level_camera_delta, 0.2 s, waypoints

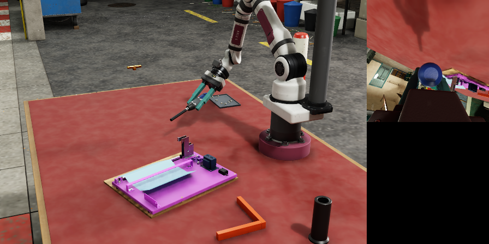R 32 596 1597, -62 60 -51, 76 27 -59, 30. Camera 1456, -1 38 92, 100 2 0

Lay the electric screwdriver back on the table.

R529518526486528499470
